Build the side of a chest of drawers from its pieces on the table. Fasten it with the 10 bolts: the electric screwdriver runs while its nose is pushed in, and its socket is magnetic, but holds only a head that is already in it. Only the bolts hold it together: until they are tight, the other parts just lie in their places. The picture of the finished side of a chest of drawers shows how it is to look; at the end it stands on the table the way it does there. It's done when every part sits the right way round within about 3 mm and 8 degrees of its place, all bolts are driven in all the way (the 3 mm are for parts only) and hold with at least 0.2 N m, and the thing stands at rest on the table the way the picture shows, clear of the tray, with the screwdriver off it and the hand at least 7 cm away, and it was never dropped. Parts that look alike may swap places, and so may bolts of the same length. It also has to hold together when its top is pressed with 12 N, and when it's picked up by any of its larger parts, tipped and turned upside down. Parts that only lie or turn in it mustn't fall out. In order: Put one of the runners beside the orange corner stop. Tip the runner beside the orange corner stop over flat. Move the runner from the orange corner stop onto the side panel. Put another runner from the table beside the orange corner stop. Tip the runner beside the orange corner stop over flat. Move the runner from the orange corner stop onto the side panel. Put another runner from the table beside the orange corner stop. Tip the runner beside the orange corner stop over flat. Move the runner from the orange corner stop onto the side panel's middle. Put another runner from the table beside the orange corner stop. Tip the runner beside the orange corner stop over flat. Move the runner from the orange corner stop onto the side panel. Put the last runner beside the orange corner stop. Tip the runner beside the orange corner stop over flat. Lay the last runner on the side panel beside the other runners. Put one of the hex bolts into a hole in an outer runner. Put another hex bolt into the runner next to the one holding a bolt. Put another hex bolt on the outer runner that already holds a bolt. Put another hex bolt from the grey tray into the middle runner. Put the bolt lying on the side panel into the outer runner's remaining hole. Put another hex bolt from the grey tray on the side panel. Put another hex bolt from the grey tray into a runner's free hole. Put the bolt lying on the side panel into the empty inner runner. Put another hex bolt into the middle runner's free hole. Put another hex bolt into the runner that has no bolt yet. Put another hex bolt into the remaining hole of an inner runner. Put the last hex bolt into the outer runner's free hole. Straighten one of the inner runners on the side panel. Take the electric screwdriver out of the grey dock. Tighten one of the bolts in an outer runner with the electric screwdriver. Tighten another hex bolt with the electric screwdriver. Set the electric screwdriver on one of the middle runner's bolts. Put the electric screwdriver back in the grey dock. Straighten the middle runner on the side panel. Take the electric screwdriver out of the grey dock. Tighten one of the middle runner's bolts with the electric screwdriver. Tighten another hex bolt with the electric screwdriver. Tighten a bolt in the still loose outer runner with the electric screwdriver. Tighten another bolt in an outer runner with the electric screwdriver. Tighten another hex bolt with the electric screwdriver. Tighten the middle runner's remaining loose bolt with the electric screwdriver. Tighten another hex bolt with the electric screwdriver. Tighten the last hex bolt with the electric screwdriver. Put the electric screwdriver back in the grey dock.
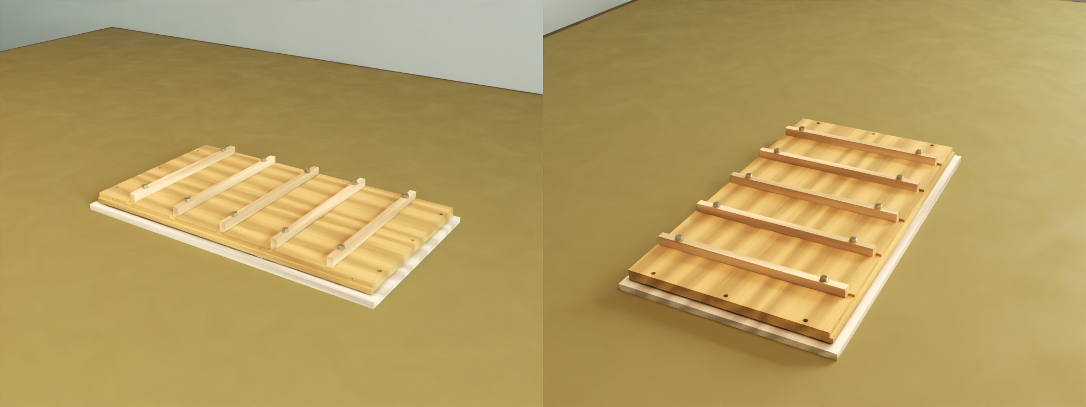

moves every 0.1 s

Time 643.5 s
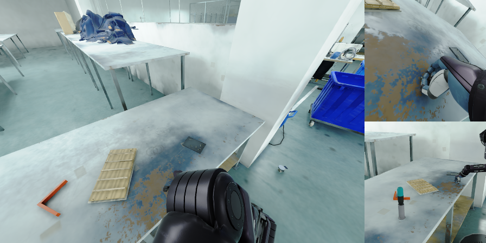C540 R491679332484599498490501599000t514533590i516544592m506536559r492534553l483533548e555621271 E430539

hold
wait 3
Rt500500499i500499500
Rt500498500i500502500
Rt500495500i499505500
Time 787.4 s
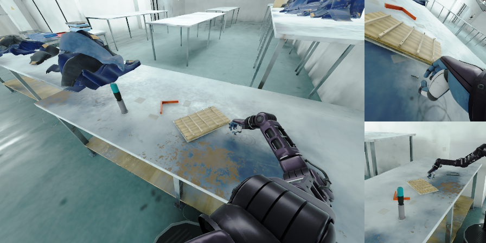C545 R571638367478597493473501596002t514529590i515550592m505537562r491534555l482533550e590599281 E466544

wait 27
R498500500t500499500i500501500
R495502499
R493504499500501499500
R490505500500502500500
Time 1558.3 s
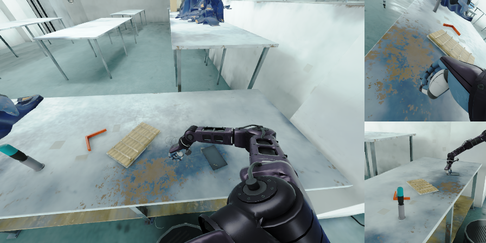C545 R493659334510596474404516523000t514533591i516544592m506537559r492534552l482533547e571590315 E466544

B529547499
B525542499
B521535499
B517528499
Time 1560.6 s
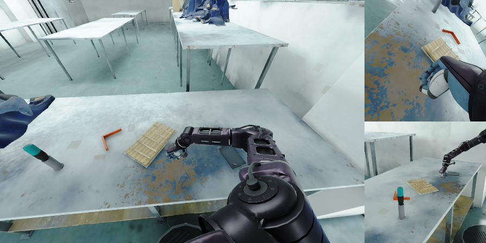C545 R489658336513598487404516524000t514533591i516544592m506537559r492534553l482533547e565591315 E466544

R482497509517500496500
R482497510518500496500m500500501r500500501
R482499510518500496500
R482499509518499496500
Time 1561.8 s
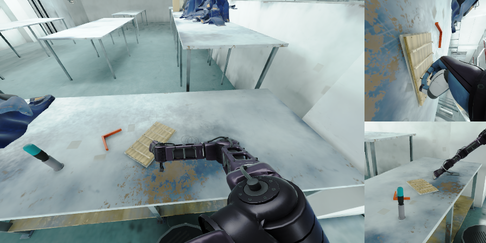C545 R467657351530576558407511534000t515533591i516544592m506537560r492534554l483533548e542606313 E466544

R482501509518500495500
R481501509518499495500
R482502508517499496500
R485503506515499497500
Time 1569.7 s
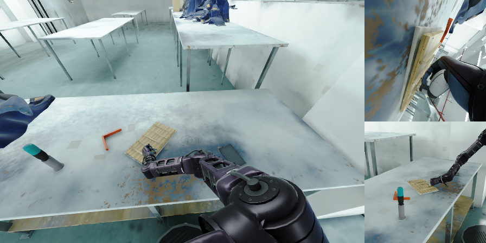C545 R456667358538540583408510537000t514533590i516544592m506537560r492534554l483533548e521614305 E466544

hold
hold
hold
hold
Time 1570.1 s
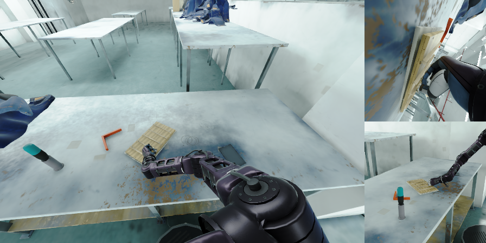C545 R456667358538540583408510537000t514534590i516544592m506537560r492534554l483533548e521614305 E466544

hold
hold
hold
hold
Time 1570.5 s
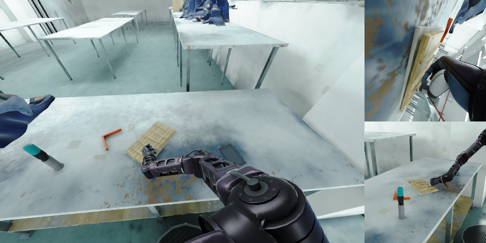C545 R456667358538540583408510537000t514533590i516544592m506537560r492534554l483533548e521614305 E466544

hold
hold
hold
hold
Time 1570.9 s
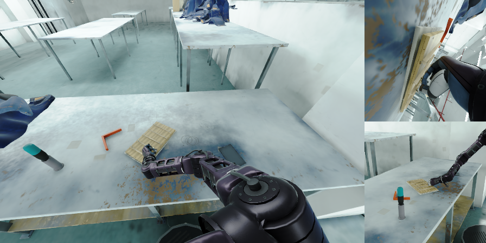C545 R456667358538540583408510537000t514533590i516544592m506537560r492534554l483533548e521614305 E466544

hold
hold
hold
hold
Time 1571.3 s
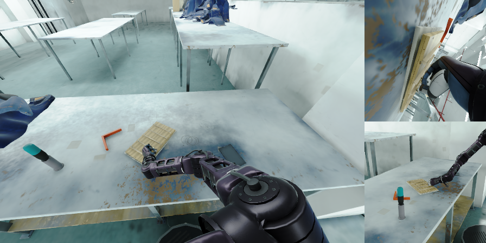C545 R456667358538540583408510537000t514533590i516544592m506537560r492534554l483533548e521614305 E466544

hold
hold
hold
hold
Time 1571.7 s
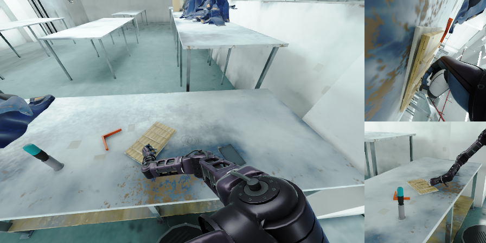C545 R456667358538540583408510537000t514534590i516544592m506537560r492534554l483533548e521614305 E466544

hold
hold
hold
hold
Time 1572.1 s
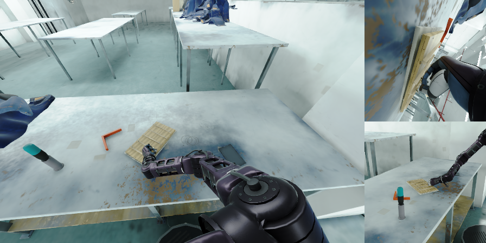C545 R456667358538540583408510537000t514534590i516544592m506537560r492534554l483533548e521614305 E466544

hold
hold
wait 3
R500498499
R500497500
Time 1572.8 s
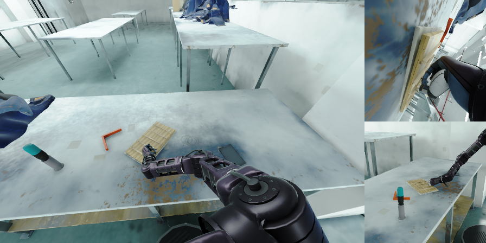C545 R456667358538540583408510537000t514534590i516544592m506537560r492534554l483533548e521614305 E466544

R499494500
R499488499
R500484499499500501500r500500499
R502483499497500502500
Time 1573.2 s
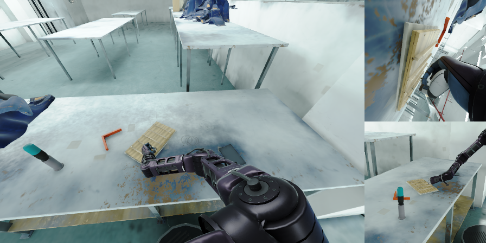C545 R456662358538541583408510537000t514534590i516544592m506537560r492534554l483533548e523613307 E466544

R504485498493500503500
R506490497488500505500
R507495496485501507500
R508498496484501507500
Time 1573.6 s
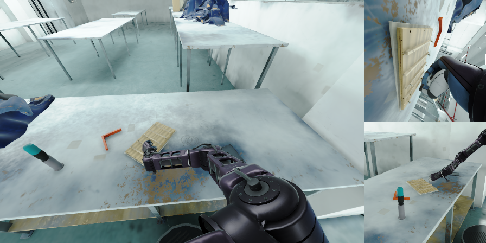C545 R458659357535553577407509536000t514534590i516544592m506537560r492534553l483533548e529610310 E466544

R508499496483501507500
R508499496483501508500
R509499496483501508500e518489508
R509499496483500508500
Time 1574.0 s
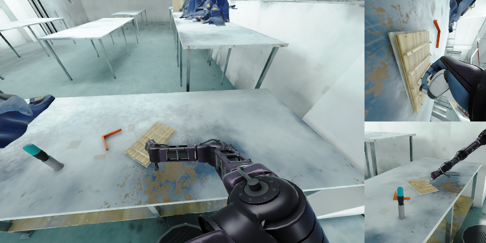C545 R462659355528576559407508535000t514534590i516544591m506537560r492534553l483533548e537607313 E466544

R508498496483500508500
R509499496483501508500
R509499495482501508500
R509500495482501508500
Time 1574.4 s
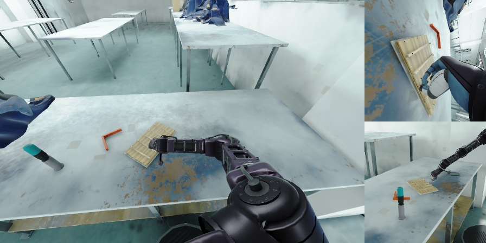C545 R465660353520589540406506534000t514534590i516543591m506537560r492534553l483533548e544603315 E466544

R509500496483500507500
R509501497483500507500
R509500497483501508500
R509500497483501508500
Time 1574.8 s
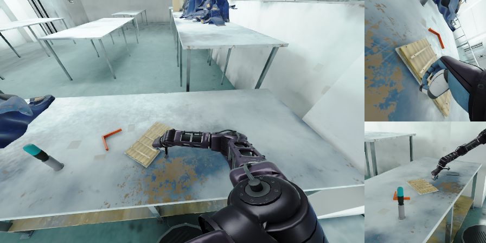C545 R469660351508599513406504534000t514534590i516543591m506537560r492534553l483533548e549599317 E466544

R510500496483501508500
R510500496482501508500
R509502497483501507500
R507504498486500506500
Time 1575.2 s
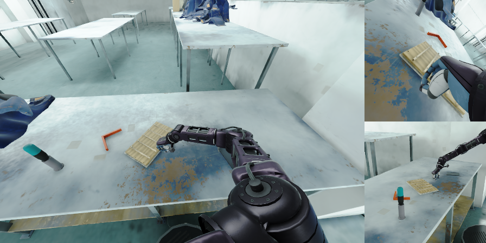C545 R472661349499600491406502534000t514534590i516543591m506537560r492534553l483533548e552596318 E466544

R506508498490500505500
R503513498494500503500
R501517498
R499519498
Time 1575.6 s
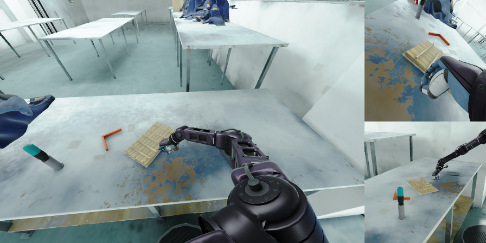C545 R474666348493597479406500534000t514534590i516543591m506537560r492534553l483533548e551599316 E466544

R499519498
R499518499
R500516499
R500512499
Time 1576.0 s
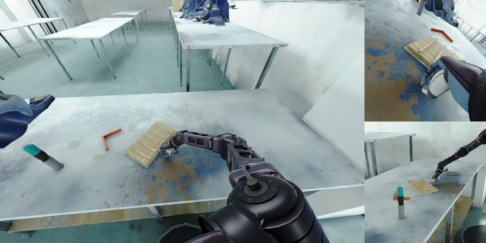C545 R474673348493597479406500534000t514534590i516543591m506537560r492534553l483533548e548603314 E466544

R500507499
hold
R499500499
hold
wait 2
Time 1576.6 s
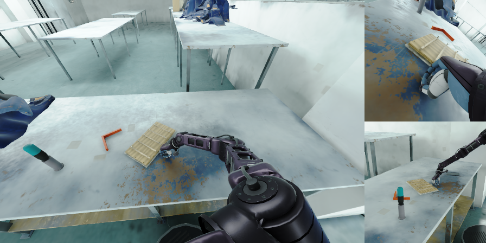C545 R474676348493598479406500534000t514534590i516543591m506537560r492534553l483533548e547604314 E466544

hold
Rt500498500i500503500r500500501
Rt500494500i499507500m499500502r500500502l500500501
Rt500493500i499508500r500500502l500500502
Ri499506500
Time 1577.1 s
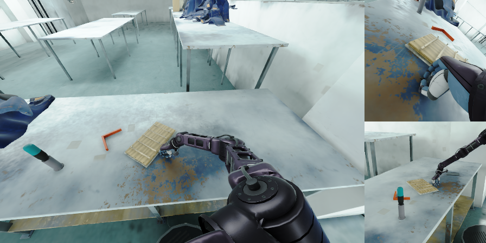C545 R474675348493598479406500534001t514529590i515549591m505537562r492534555l483533549e547604314 E466544

hold
hold
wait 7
R500498499
R501495500
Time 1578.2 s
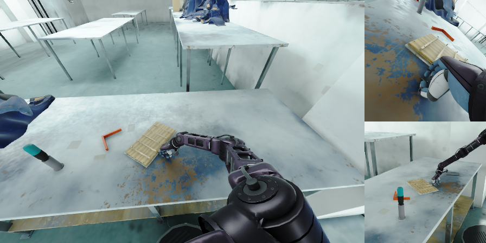C545 R474675348493598479406500534005t514527590i515552591m505537562r492534555l483533550e547604314 E466544

R502493502t500502500i500499500
R502492505t501506498i501496498m500500499r500500499l500500499
R503492507t501510496i501492496m500500497r500500497l500500498
R505493509t501512494i502489494l500500498
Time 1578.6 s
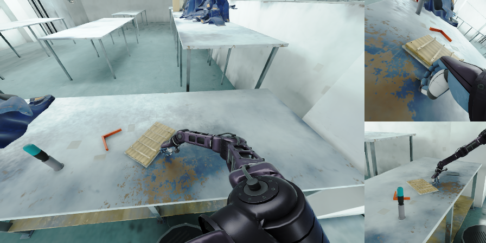C545 R476672351493598479406500534000t515534587i516546589m505537560r492534553l483533549e548602315 E466544

R506495508t499496502i499502502m500500501r500500502l500500501
R503497504i499505504r500500502
Rr500500502
Rm500500501
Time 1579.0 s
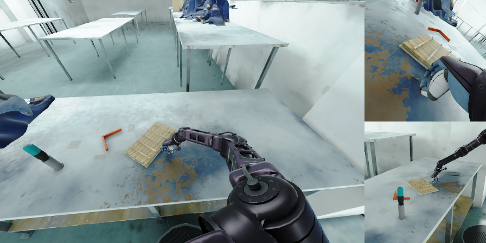C545 R477671353493598479406500534002t514529590i515550592m505537562r492534555l483533550e548602315 E466544

hold
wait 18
R500500498500501500500
R498502495500502500500e502498501
R496504492500504500500
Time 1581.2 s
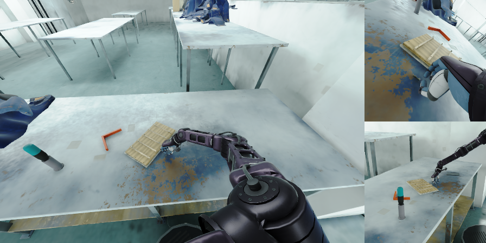C545 R476672351492597479407500536002t514529590i515550592m505537562r492534555l483533550e548601315 E466544

R494505489500505500500
R494507489500505500500
R495507491
R496507495500502500500
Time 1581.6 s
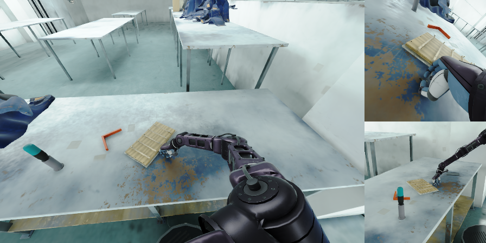C545 R474675348491597479409501541002t514529590i515550592m505537562r492534555l483533550e549602315 E466544

R498505498
R500504499
hold
R500501499
hold
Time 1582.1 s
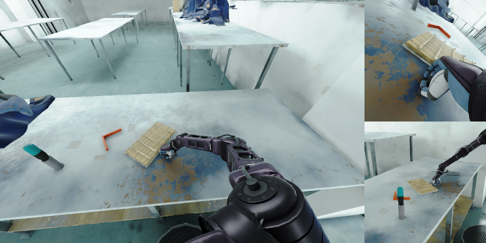C545 R474676348491597479409500542002t514529590i515550591m505537562r492534555l483533550e548603314 E466544

hold
Rt500500501
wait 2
Rt500504500i500495500
hold
Rt500504500i500495500
R500500499t500503501i501495500
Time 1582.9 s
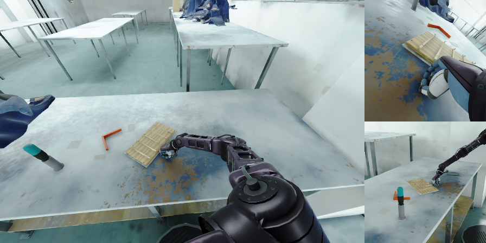C545 R474676348491597479409500542000t515532590i516546592m505537562r492534555l483533550e548603314 E466544

hold
Rt500499500i500499500
R500501499t500501498i500498498m500500499r500500499l500500499
Rm500500497r500500498l500500498
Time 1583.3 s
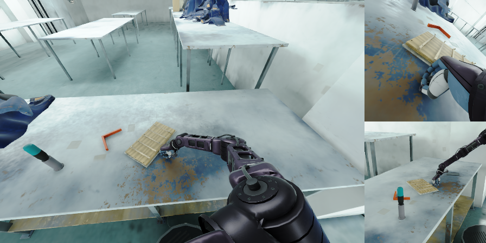C545 R474676348491597479409501542000t515533590i516544592m505537562r492534555l483533550e548603314 E466544

Rt500502499i500497499r500500497
Rm500500497l500500498
Rl500500498
Ri500498499r499501499e501510492
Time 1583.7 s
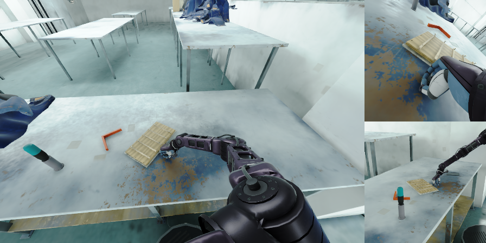C545 R474676348491597479409501542000t514533590i516543591m505537558r492534552l482533547e548603314 E466544

R500500499
R500498498
R500494499i500499500
R499488499
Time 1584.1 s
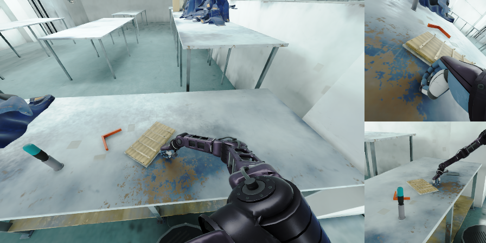C545 R474675348491597479409501542000t514533590i516544591m505537558r491535551l482533547e549605312 E466544

R499483499
R500479499m500500501
R500477499
R500476500r500500501
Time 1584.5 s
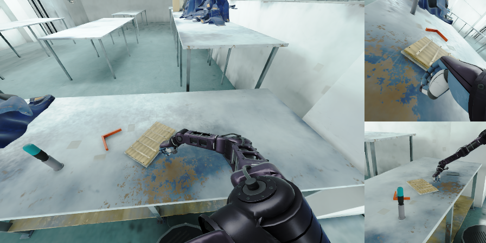C545 R474668348491597480409501542000t514533590i516544592m505537558r491535551l482533547e552602314 E466544

R499476500
R499479500
R499485499l500500501
hold
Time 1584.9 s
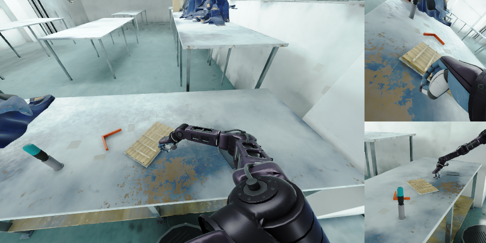C545 R474659348491597480409501542000t514533590i516544592m505537559r491535552l482533547e555598316 E466544

hold
R499499499
hold
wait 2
Rt501501500
